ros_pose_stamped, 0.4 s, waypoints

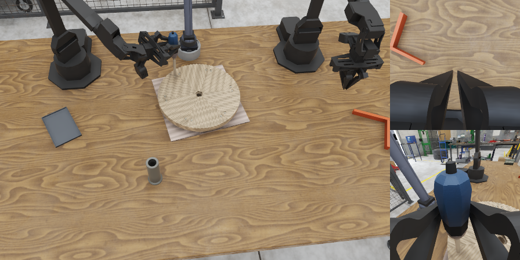R 163 -67 958, -46 82 -34, 87 50 1, 31. L 400 469 957, 10 0 -100, -1 -100 -1, 6. Camera 1031 -111 1744, -54 8 -84, 11 99 2
right_pose: {position: {x: 0.1632, y: -0.0666, z: 0.9581}, orientation: {x: -0.409, y: -0.710, z: -0.291, w: 0.494}}
right_gripper: {position: 0.0312}
left_pose: {position: {x: 0.4002, y: 0.4688, z: 0.9567}, orientation: {x: -0.999, y: 0.005, z: -0.048, w: 0.003}}
left_gripper: {position: 0.0061}

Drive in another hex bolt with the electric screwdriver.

right_pose: {position: {x: 0.1658, y: -0.0647, z: 0.9580}, orientation: {x: -0.418, y: -0.705, z: -0.286, w: 0.497}}
right_gripper: {position: 0.0212}
left_pose: {position: {x: 0.4002, y: 0.4687, z: 0.9565}, orientation: {x: -0.999, y: 0.005, z: -0.047, w: 0.002}}
left_gripper: {position: 0.0063}
